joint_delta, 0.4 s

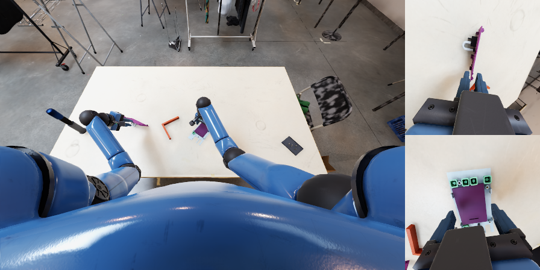R joints -24 26 71 -1 -96 61, 550 -7 48, 1 -1 -100, -60 -80 0, 84. L joints 40 18 90 29 -96 29, 531 449 119, 44 -27 -86, 77 -39 51, 16. Torso joints 676. Base. Head 0 63. Camera 93 0 821, 45 0 -89, 0 -100 0

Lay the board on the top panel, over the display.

R500500499500500500500 L489501470496530495500 B500500500 E501500
